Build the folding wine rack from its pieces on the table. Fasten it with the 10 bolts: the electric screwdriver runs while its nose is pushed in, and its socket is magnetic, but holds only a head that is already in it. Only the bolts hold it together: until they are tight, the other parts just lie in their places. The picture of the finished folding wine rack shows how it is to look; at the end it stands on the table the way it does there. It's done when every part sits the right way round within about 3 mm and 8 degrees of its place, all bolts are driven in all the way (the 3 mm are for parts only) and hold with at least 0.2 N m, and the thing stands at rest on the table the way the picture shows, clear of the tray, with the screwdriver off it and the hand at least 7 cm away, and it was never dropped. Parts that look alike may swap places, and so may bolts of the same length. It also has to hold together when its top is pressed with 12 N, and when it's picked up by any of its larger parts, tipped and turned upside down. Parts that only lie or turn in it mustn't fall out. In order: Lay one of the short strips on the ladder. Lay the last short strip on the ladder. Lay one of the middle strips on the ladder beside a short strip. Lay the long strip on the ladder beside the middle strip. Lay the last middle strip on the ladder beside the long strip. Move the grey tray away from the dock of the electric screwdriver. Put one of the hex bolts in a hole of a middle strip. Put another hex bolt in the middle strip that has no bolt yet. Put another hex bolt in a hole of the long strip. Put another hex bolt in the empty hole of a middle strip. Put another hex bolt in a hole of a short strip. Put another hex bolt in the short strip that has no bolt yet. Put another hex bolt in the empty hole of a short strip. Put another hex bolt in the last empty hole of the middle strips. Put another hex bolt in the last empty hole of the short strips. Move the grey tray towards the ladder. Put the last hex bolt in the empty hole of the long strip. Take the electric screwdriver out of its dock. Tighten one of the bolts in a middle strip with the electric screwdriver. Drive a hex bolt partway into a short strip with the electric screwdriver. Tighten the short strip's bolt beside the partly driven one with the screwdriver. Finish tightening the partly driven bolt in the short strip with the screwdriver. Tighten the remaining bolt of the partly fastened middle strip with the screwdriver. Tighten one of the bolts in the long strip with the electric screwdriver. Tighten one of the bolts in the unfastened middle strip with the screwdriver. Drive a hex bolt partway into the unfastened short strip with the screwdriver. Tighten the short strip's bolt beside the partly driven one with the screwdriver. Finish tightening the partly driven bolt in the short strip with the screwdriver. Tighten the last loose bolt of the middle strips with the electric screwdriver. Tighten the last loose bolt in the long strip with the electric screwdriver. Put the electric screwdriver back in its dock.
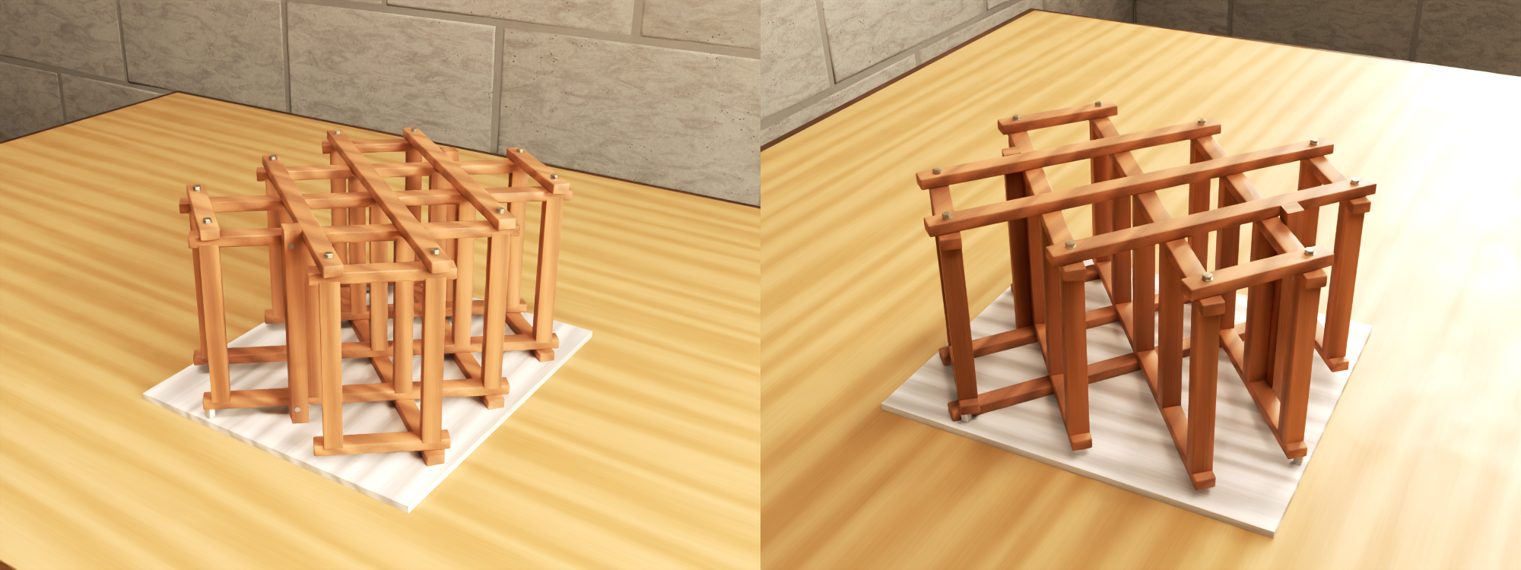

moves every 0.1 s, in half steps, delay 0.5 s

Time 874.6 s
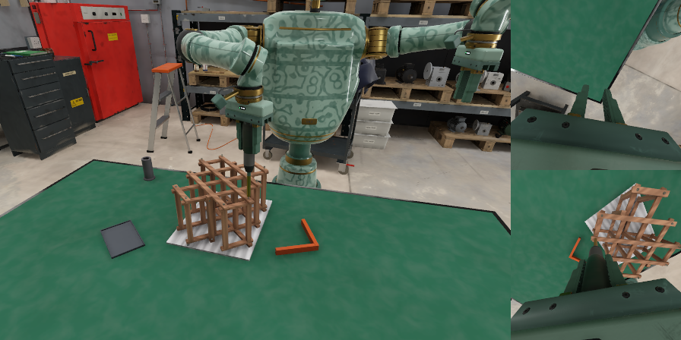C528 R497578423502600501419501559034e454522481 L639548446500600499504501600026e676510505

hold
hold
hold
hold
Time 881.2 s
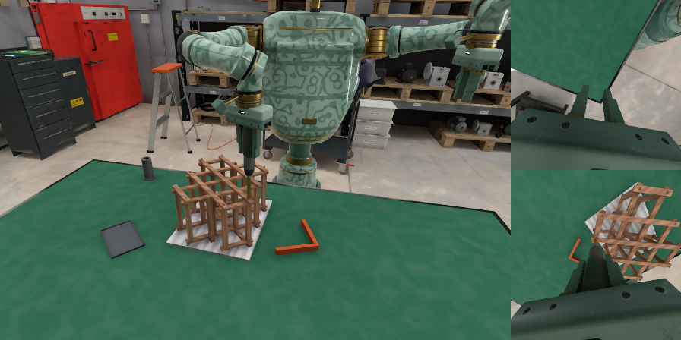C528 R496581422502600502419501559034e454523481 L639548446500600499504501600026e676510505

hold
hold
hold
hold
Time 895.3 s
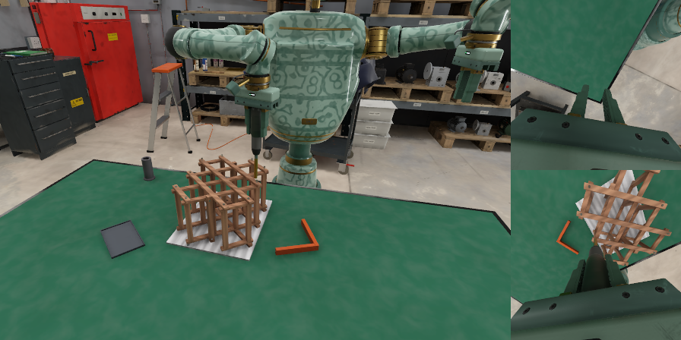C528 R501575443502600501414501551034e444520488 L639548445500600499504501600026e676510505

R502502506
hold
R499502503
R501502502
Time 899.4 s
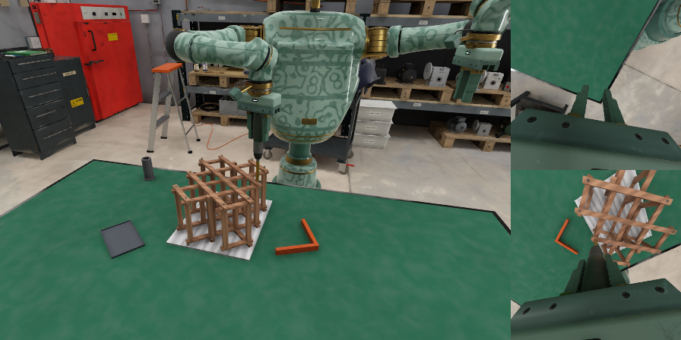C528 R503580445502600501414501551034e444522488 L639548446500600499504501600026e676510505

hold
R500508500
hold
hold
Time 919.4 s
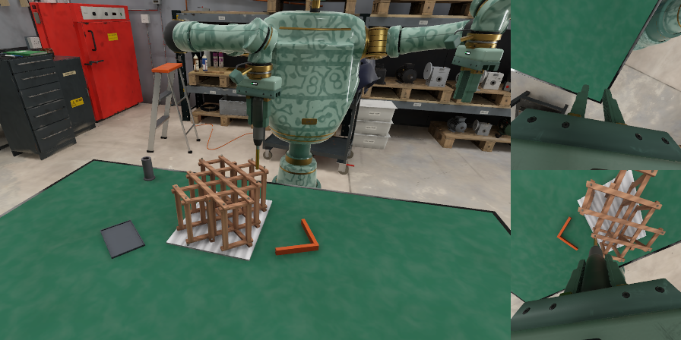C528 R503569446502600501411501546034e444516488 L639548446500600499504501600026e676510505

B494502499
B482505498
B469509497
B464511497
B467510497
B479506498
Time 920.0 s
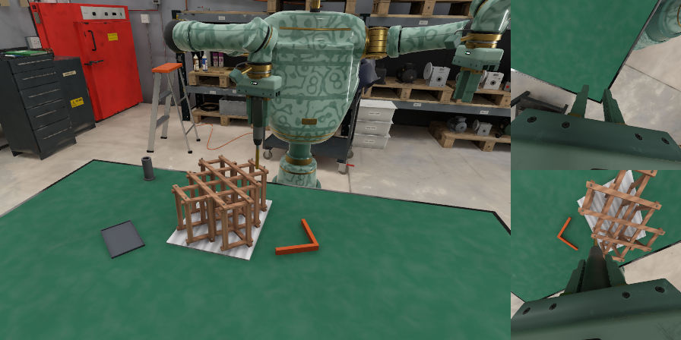C528 R502569446502600501411501546034e444516488 L638548445500600499504501600026e676510505

R497502491
hold
hold
hold
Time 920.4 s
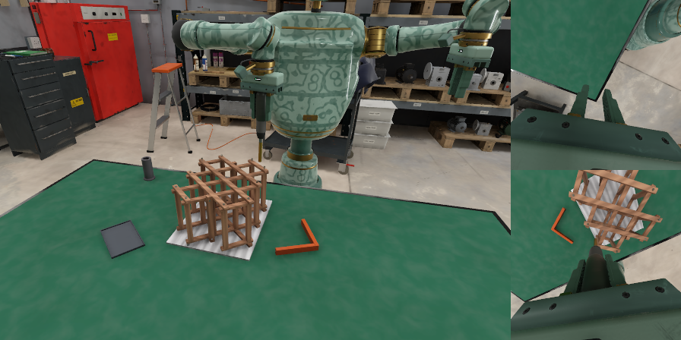C528 R505568460502600501412501547034e447516500 L642548459500600499505501600026e679510515

hold
hold
hold
hold
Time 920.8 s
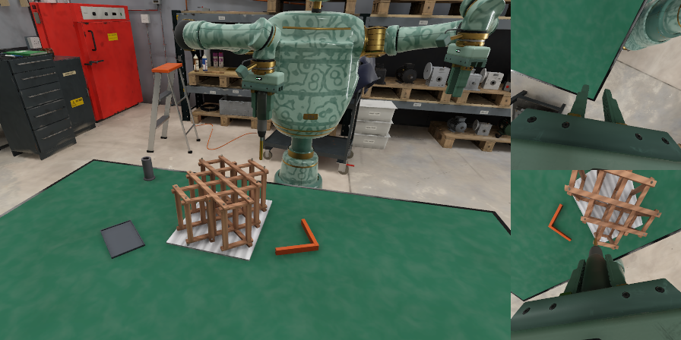C528 R506569462502600501412501547034e448516506 L642549460500600500505500600026e680510520

hold
hold
hold
hold
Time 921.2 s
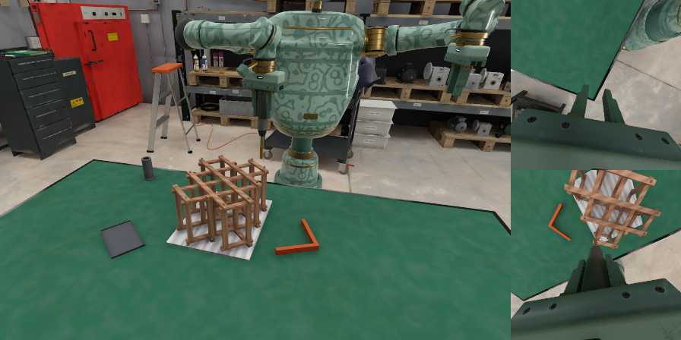C528 R506569462502600501412501547034e448516506 L642549461500600499505501600026e680510520

hold
hold
hold
R501502504
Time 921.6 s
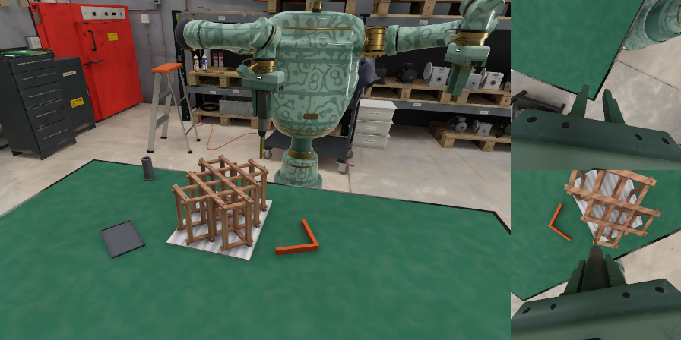C528 R506569463502600501412501547034e448516506 L642548461500600499505501600026e680510520

R504510507
R505518509
R504520507
R501518504
R499510503
hold
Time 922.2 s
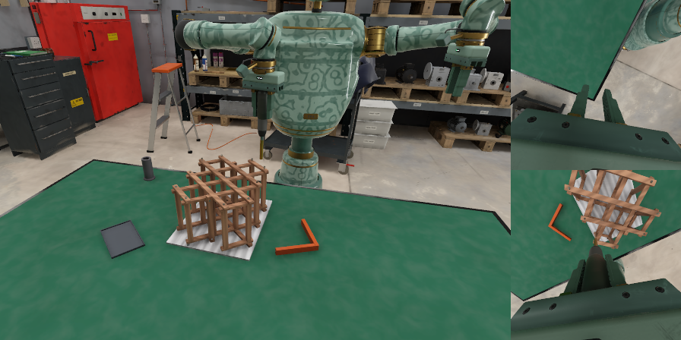C528 R506569463502600501412501547034e448517506 L642548461500600499505501600026e680510520

R501498502
hold
hold
hold
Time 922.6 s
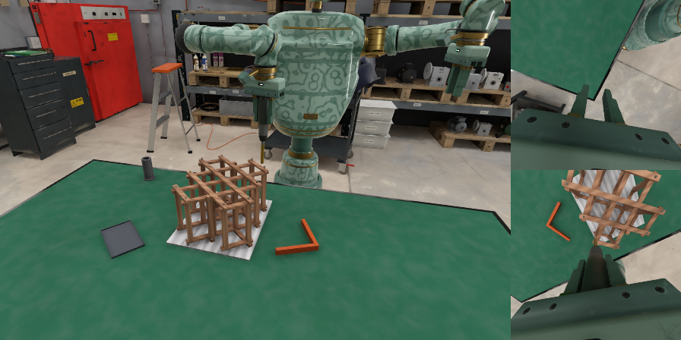C528 R507573464502600501412501547034e448518506 L642548461500600499505501600026e680510520

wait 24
R501498502
R501498502500504500500
R501498504500508500500
R502498506500516500500
R503498508500524500500
R503498508500528500500
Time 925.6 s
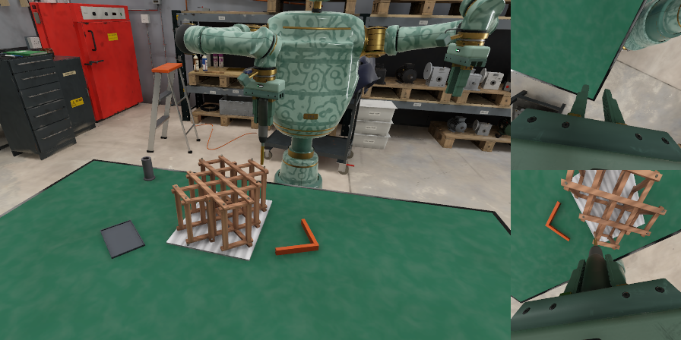C528 R507574464502600501412501547034e448519506 L642548461500600499505501600026e680510520

R501498510500530500500
R501498510500530500500
R503498509500528500500
R503500508500522500500
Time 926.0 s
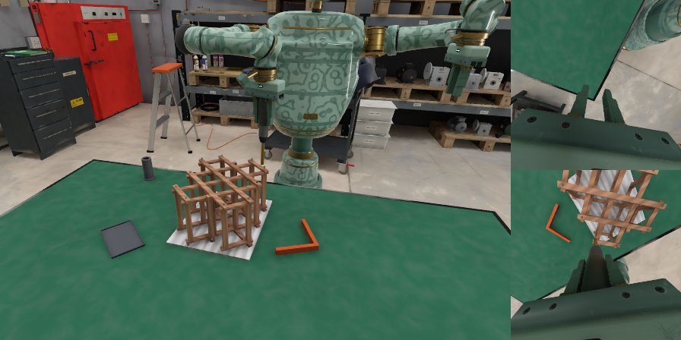C528 R507574465502600501418501557034e447520506 L642548461500600499505501600026e680510520

R502500506499518498500
R501498504499512498500
R499496503500506500500
hold
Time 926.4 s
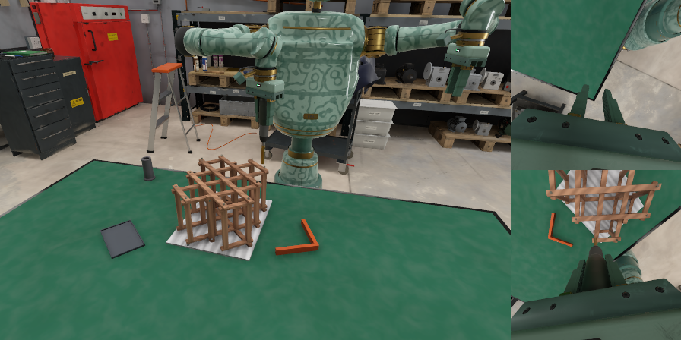C528 R507575466502600501431501572034e447521506 L642548461500600499505501600026e680510520

hold
hold
hold
hold
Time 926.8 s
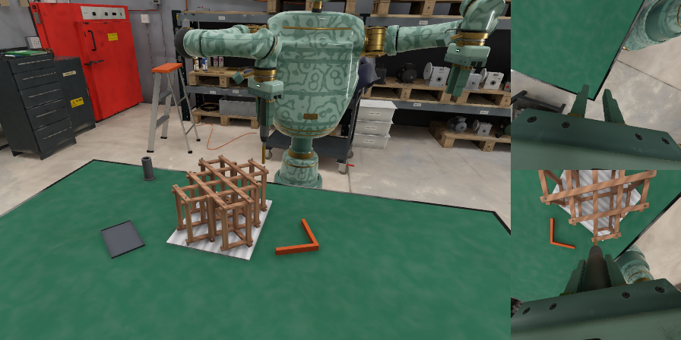C528 R508575467503600500440501580034e446522507 L642548461500600499505501600026e680510520

R501496502500502500500
hold
R501498502500500500500
R500498500
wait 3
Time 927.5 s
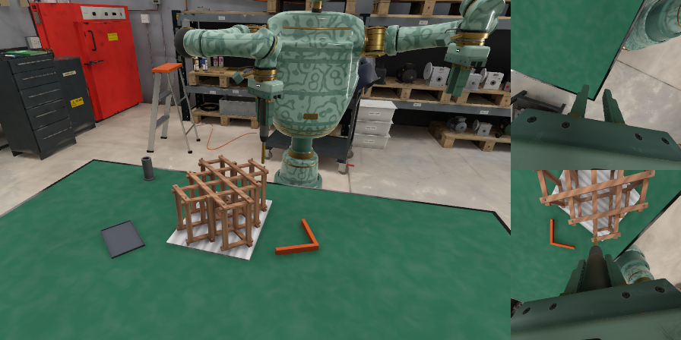C528 R508575467502600500440501580034e446522507 L642548461500600499505501600026e680510520

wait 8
R501498504
R504500505
R506502504
R506504506
R504504507
R504504505
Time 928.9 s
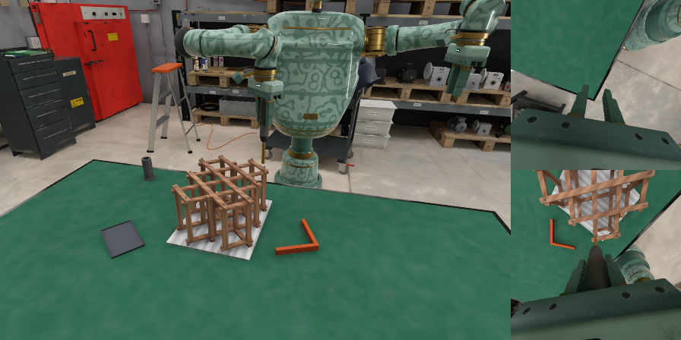C528 R508575467502600501440501580034e446522507 L642548461500600499505501600026e680510520

R503504501
R500504500
R500502500
R500502500
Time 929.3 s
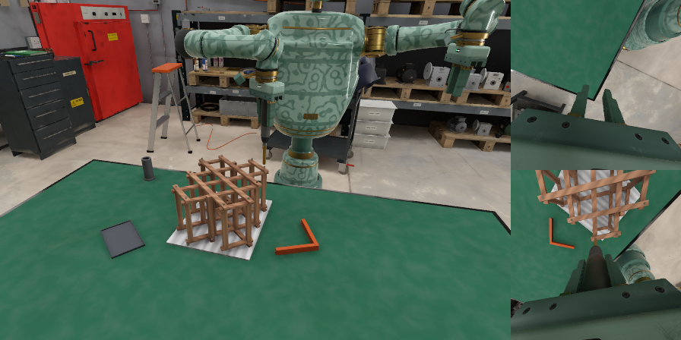C528 R509576468502600500440501580034e447522506 L642548461500600499505501600026e680510520

R501502502
R501502502
R500500500
hold
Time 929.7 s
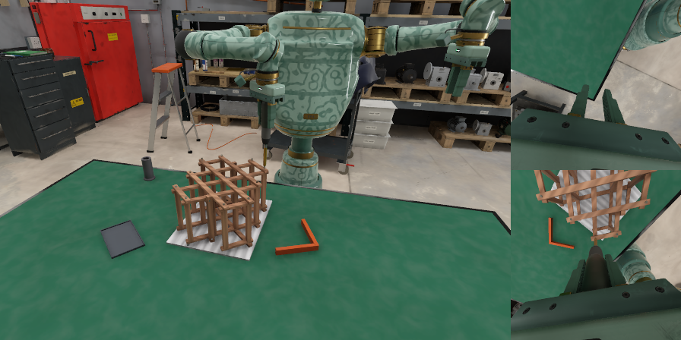C528 R509578468502600501440501580034e447523506 L642548461500600499505501600026e680510520

R500498500
hold
hold
hold
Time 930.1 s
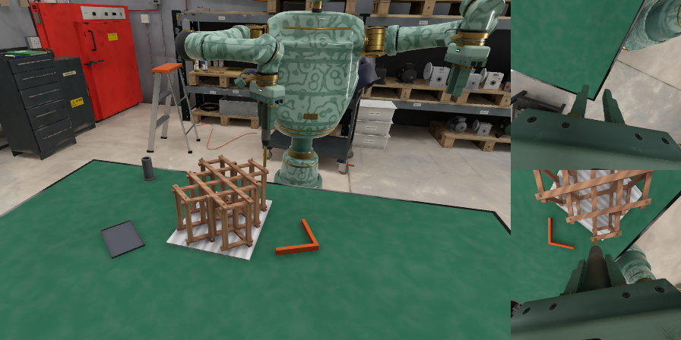C528 R509579468502600501440501580034e447524506 L642548461500600499505501600026e680510520

hold
hold
hold
hold
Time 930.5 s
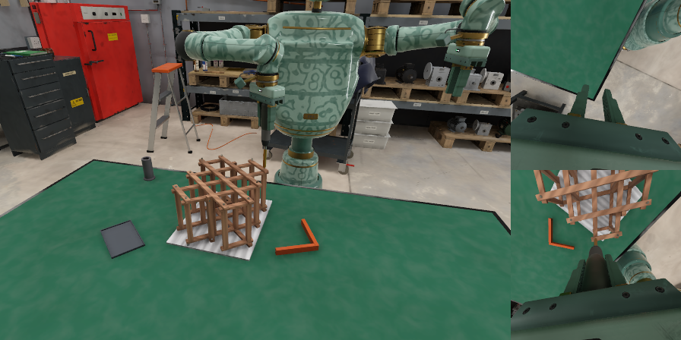C528 R509579468502600500440501580034e447524506 L642548461500600499505501600026e680510520

R500498500
hold
R501498502
R502498506
R500498506
R497496503
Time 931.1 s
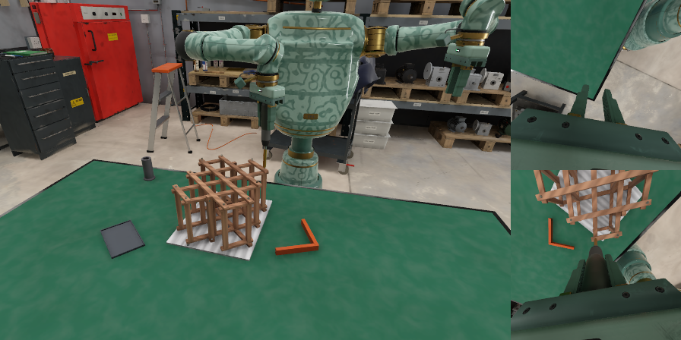C528 R509579468502600500440501580034e447524506 L642548461500600499505501600026e680510520

R497496499
R499498498
R502498499
R501498502
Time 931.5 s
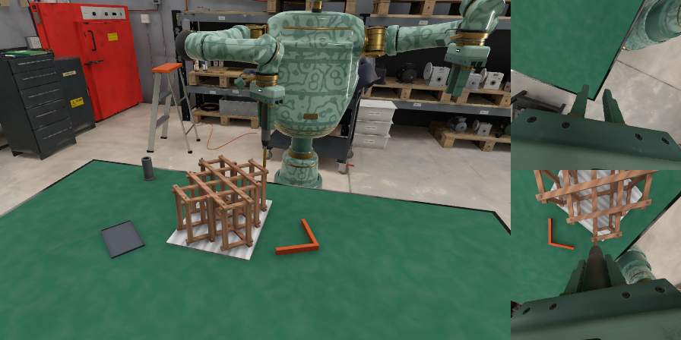C528 R509579468502600500440501580034e447524506 L642548461500600499505501600026e680510520

R499500503
R499502503
R498504501
R500506500
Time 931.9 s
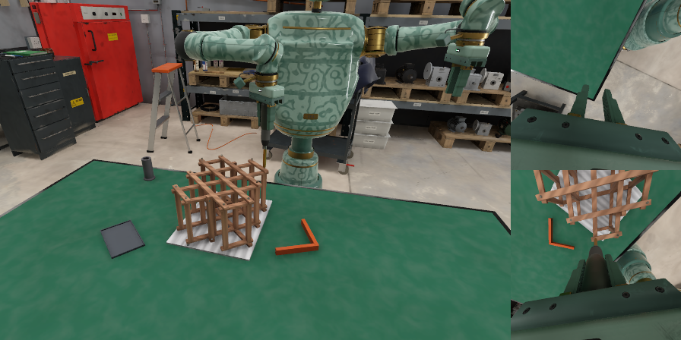C528 R509579468503600500440501580034e447524506 L642548461500600499505501600026e680510520

R500508500
hold
R501506502
R501508502
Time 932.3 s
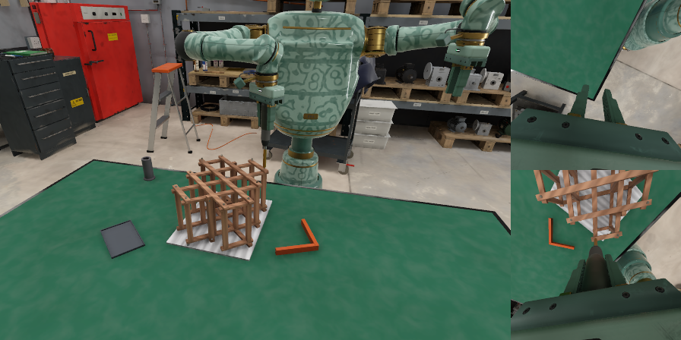C528 R509579468503600500440501580034e447524506 L642548461500600499505501600026e680510520

R499508503
R499508503
hold
R499508503
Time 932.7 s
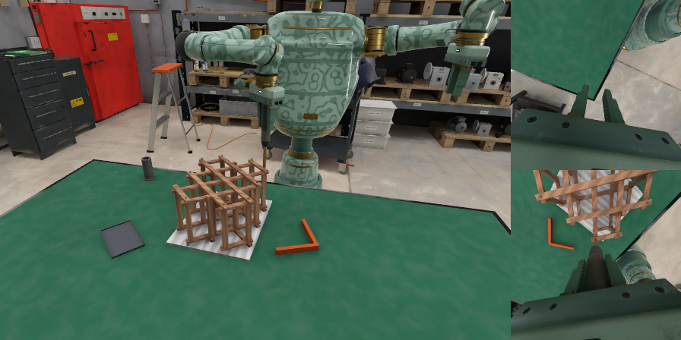C528 R509579468502600500440501580034e447524506 L642548461500600499505501600026e680510520

hold
R499508503
hold
R499508503
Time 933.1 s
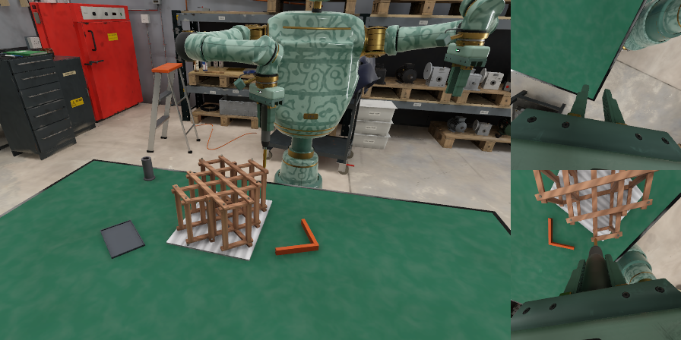C528 R509580468502600500440501580034e447524506 L642548461500600499505501600026e680510520

hold
R499508503
hold
hold
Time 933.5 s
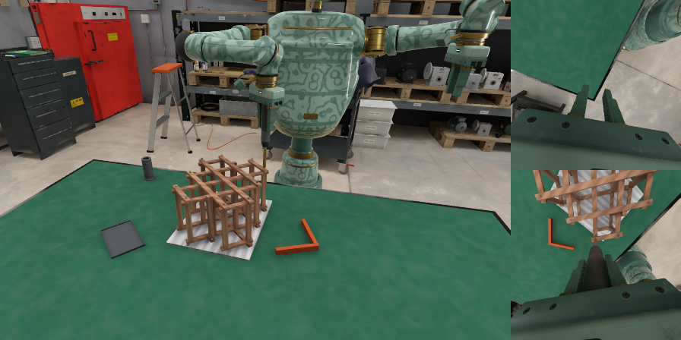C528 R509580468502600500440501580034e447524506 L642548461500600499505501600026e680510520

hold
R501508502
hold
R498508501
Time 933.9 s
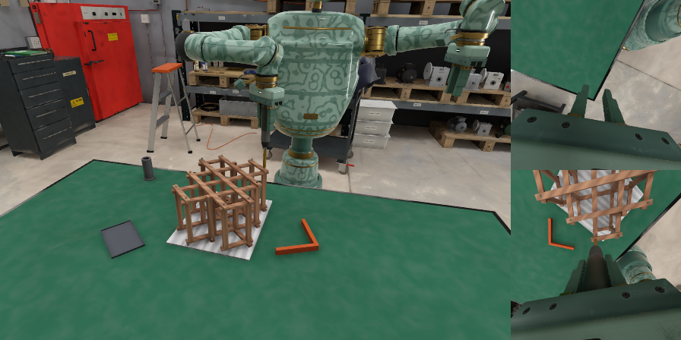C528 R509580468502600500440502580034e447524506 L642548461500600499505501600026e680510520

R498508501
hold
hold
R499510503
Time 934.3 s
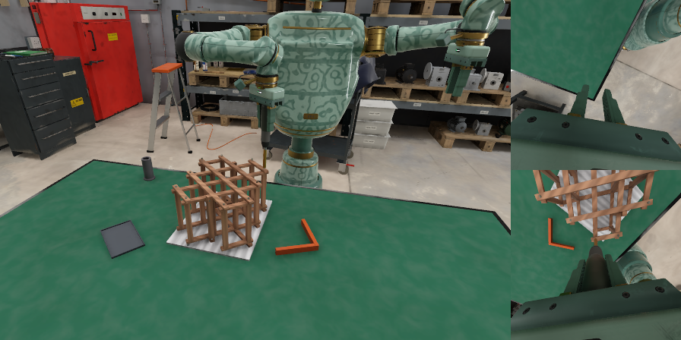C528 R509580468502600500440501580034e447524506 L642548461500600499505501600026e680510520

hold
hold
hold
hold
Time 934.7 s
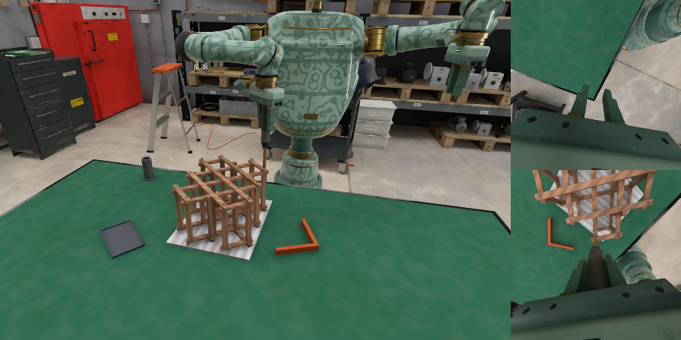C528 R509580468502600500440501580034e447524506 L642548461500600499505501600026e680510520

hold
hold
R501504502
R500500500
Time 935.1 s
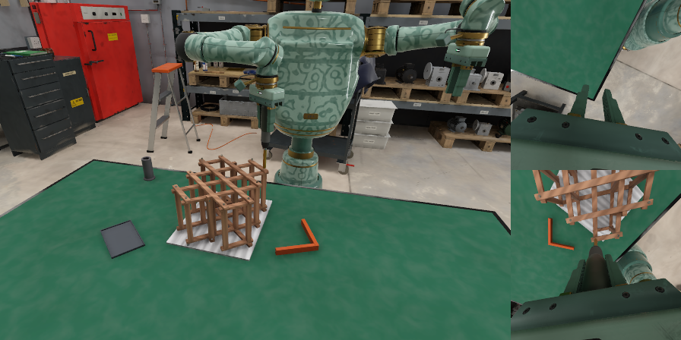C528 R509580468502600500440501580034e447524506 L642548461500600499505501600026e680510520

R498498501502496499500
R498498501502492499500
R498496501500492500500
R501494502
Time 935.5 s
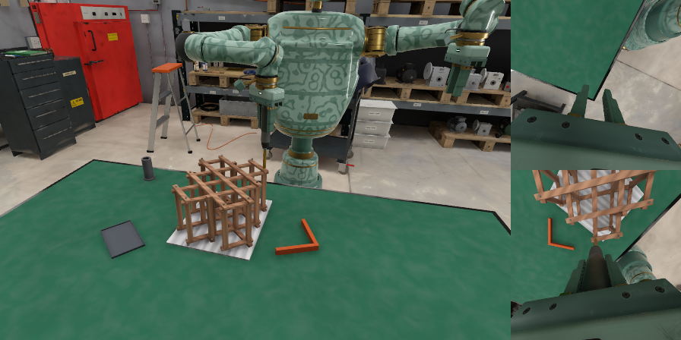C528 R509580468502600500440501580034e447525506 L642548461500600499505501600026e680510520

R500492500
R502488499
R501488502
R501492502
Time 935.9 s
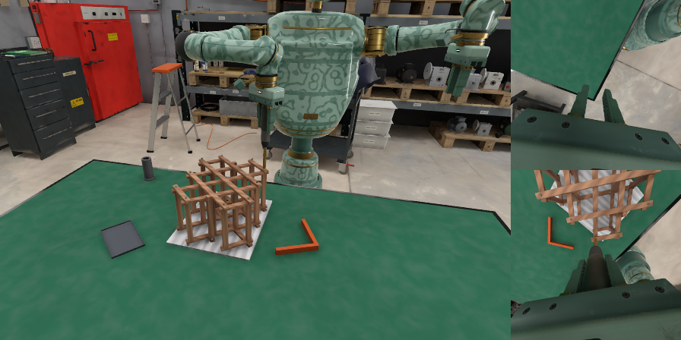C528 R509579468503600501438501578034e447524506 L642548461500600499505501600026e680510520

R501494502
hold
hold
hold
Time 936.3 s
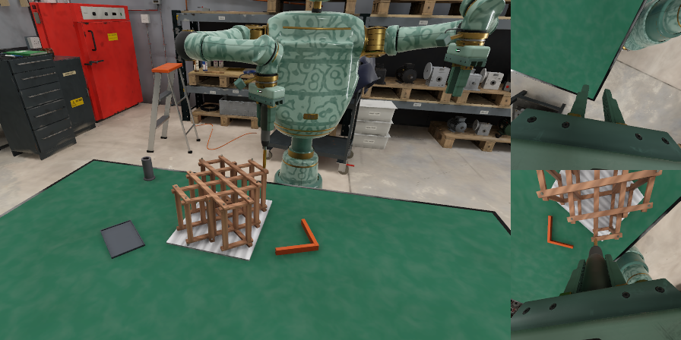C528 R509579467503600501437501577034e447523506 L642548461500600499505501600026e680510520

hold
hold
hold
hold
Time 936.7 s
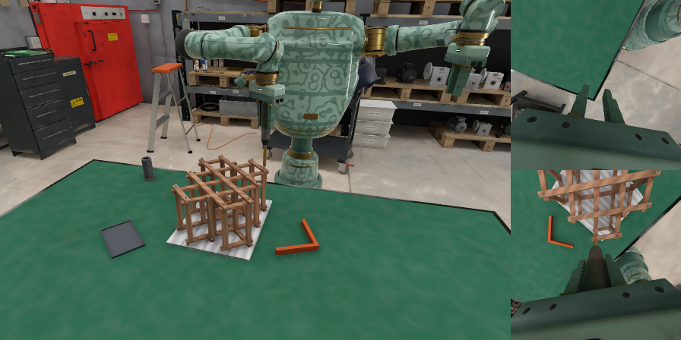C528 R509578468502600501437501577034e447523506 L642548461500600499505501600026e680510520

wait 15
R500492500
R500482500
R491476511
R477474531
R463480546
R458490552
R462498549
R469502540
R479504526
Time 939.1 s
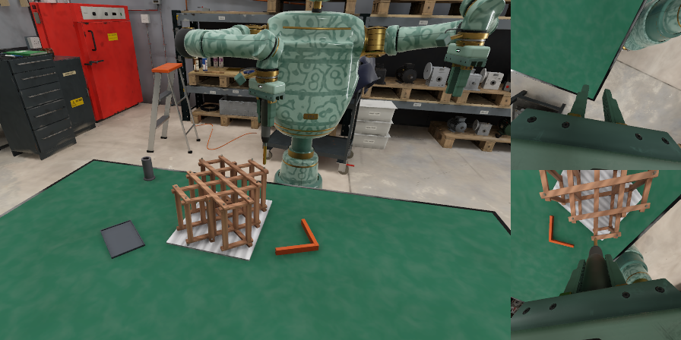C528 R508575468502600501437501577034e446521507 L642549461500600499505501600026e680510520

R489506512
R495506504
hold
hold
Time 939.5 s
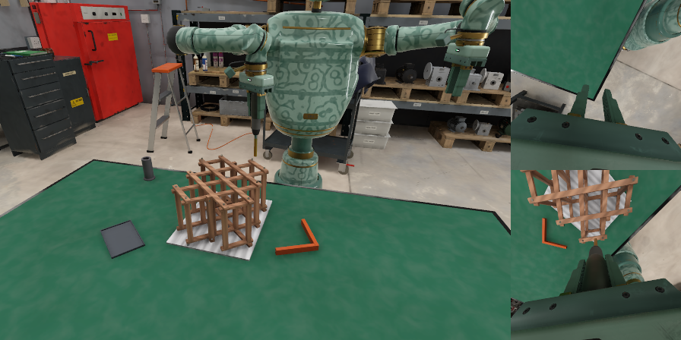C528 R499573479503600500437502577034e436521517 L642548461500600499505501600026e680510520

hold
hold
hold
hold
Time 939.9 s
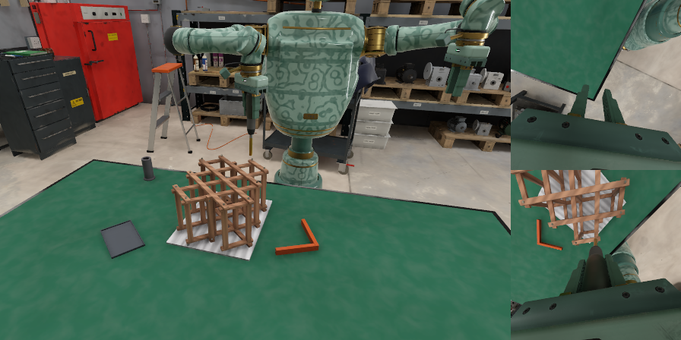C528 R497575481502600501437501577034e435521519 L642548461500600499505501600026e680510520

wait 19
R501496502500498500500
R501498502500496500500
R501498502500494500500
R500500500500490500500
R500500500500488500500
R500500500500488500500
R500500500500490500500
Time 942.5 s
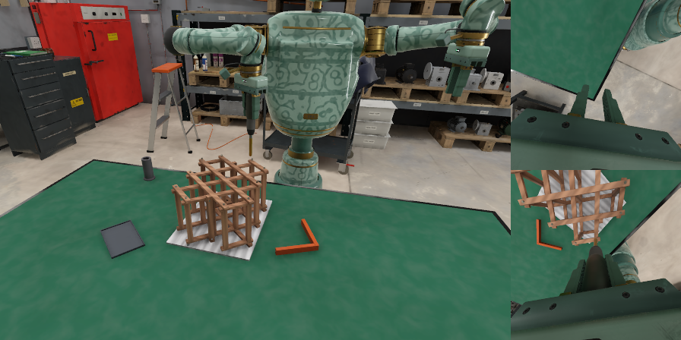C528 R497575481502600501436501576034e435521519 L642548461500600499505501600026e680510520

R503498501
R503496501500498500500
hold
hold
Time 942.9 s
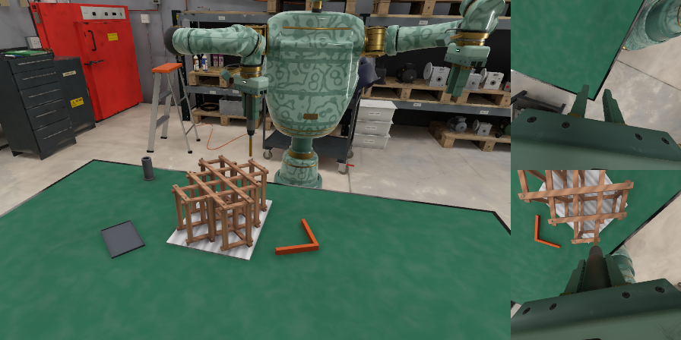C528 R497575481502600501430501571034e435521519 L642548461500600499505501600026e680510520

hold
hold
hold
hold
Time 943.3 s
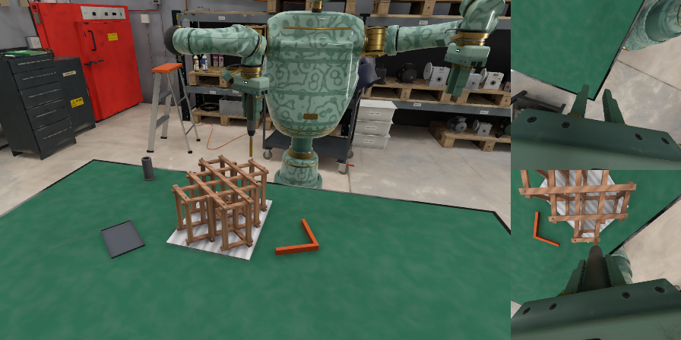C528 R498575481502600501428501569034e435521519 L642548461500600499505501600026e680510520

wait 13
R501500504
R502502506
R504502505
R504504505
R504504505
R504502505
R503502501
R500502500
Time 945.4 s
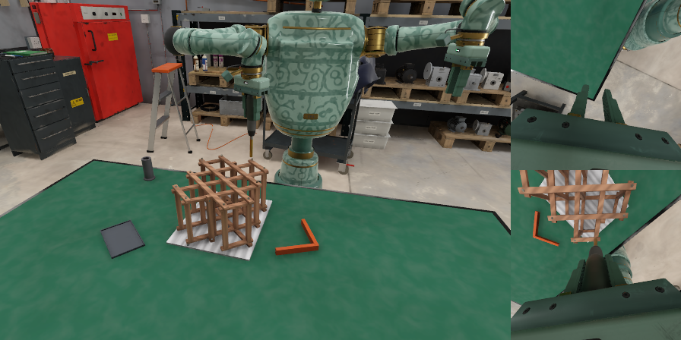C528 R498576482502600501428501569034e435521519 L642548461500600499505501600026e680510520

R498502501
R499502503
R501502502
R501504502
